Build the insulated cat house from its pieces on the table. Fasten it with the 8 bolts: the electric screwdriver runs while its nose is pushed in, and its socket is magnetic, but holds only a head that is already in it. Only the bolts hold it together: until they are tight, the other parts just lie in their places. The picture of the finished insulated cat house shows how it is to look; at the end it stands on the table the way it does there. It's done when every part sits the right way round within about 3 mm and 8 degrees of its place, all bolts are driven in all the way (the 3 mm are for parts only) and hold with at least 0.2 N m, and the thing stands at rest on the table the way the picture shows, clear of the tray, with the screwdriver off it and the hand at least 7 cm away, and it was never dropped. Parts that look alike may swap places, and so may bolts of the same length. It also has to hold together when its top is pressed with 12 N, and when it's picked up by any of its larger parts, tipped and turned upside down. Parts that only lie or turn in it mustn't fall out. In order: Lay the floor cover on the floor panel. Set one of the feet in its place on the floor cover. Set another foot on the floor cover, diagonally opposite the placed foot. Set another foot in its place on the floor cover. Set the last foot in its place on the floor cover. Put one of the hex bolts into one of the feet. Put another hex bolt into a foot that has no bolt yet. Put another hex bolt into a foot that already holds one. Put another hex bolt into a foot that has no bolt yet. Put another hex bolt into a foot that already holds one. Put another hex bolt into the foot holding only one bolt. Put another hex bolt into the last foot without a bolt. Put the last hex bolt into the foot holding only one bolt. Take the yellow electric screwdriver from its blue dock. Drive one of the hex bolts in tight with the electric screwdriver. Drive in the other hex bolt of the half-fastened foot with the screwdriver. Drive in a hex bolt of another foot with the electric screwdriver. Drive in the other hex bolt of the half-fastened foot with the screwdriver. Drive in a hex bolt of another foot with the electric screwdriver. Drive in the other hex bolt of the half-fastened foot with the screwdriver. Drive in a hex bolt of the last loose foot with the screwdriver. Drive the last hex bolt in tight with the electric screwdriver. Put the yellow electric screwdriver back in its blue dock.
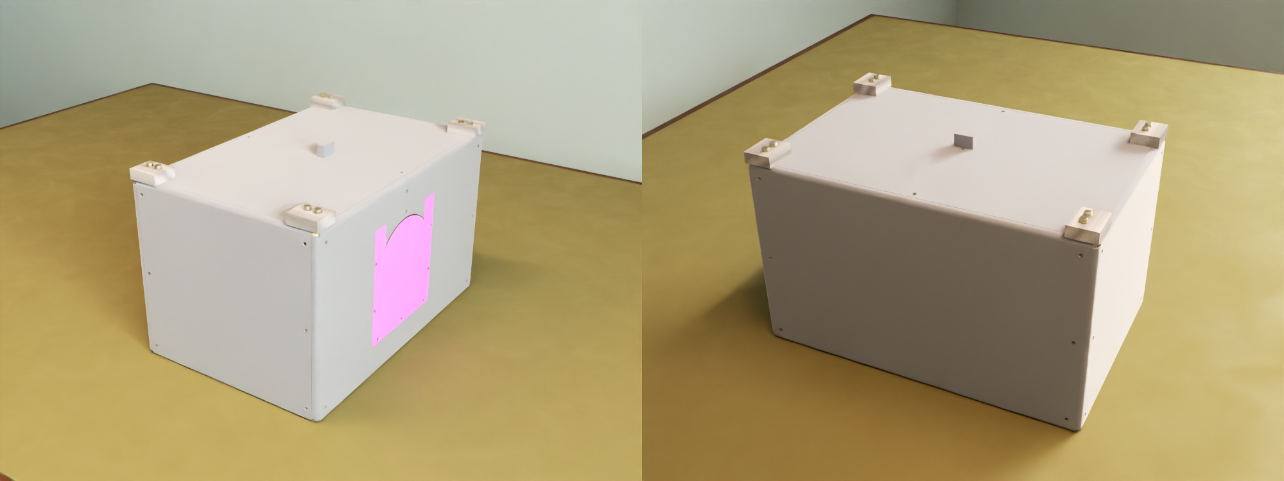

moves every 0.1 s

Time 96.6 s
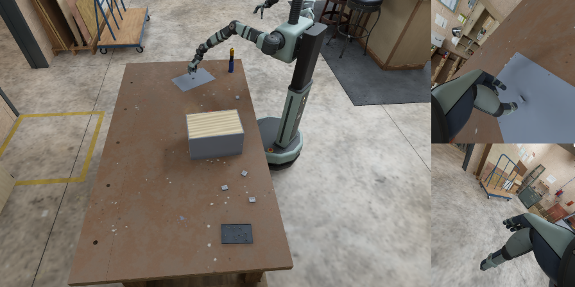C548 R593742827477597499445487583081t513490603i518589604m503589605r489590602e683682787 L460797699500600500582500557021t512484604i512438605m505463562r491466555e538707694

hold
hold
hold
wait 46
L500502499
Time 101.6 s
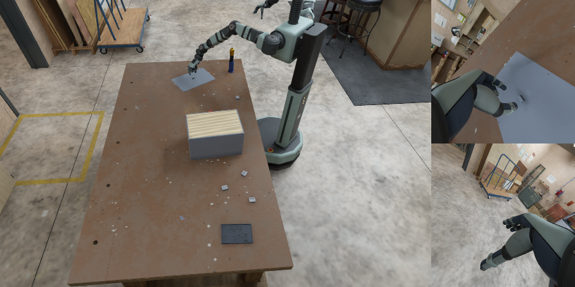C548 R594742827477597499445487583081t513490603i518589604m503589605r489590602e683682787 L460797699500600500582500557021t512484604i512438605m505463562r491466555e538707694

L499505500
L499511499
L499515499500501501500
L499519498
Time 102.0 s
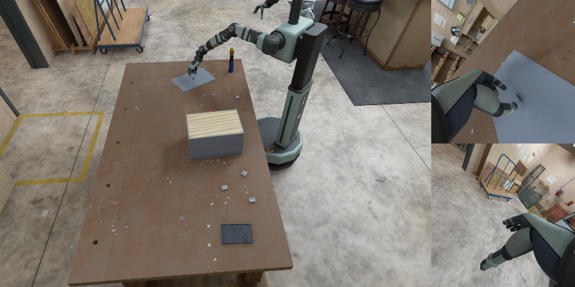C548 R594742827477597499445487583081t513490603i518589604m503589605r489590602e683682787 L459801699500600500583500556021t512484604i512438605m505463562r491466555e537711693

L499518498
L500515497
L500510498
L500506499
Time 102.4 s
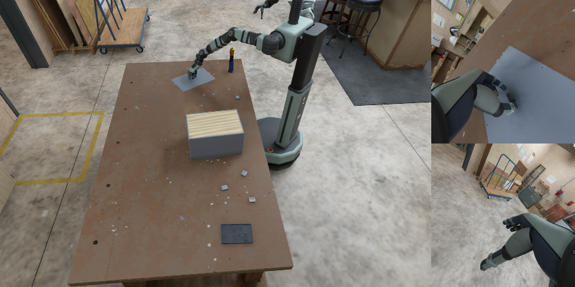C548 R593742827477597499445487583081t513490603i518589604m503589605r489590602e683682787 L459808699500600500583500556021t512484604i512438605m505463562r491466555e536717692

L501503499
L501502499
L501501499
hold
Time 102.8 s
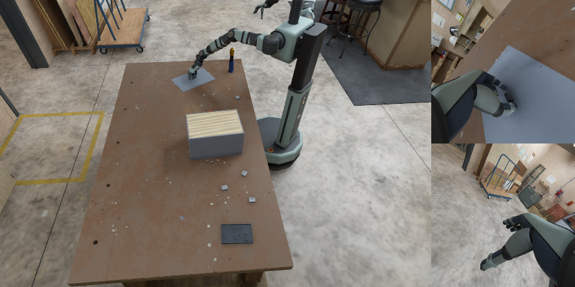C548 R594742827477597499445487583081t513490603i518589604m503589605r489590602e683682787 L459809699500600500583501556021t512484604i512438605m505463562r491466555e536719691

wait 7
Li501500501
L502501497t501500501
Lt500497500i500502500
Lt500495500i499505500
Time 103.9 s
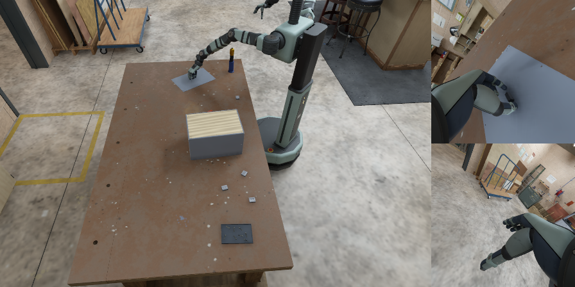C548 R594742827477597499445487583081t513490603i518589604m503589605r489590602e683682787 L459809699499600500583501556021t513484605i513438606m505463562r491466555e536718692

Lt500494500i499506500
Li500506500
Lt500495500i500507500
Lt500495500i501508500
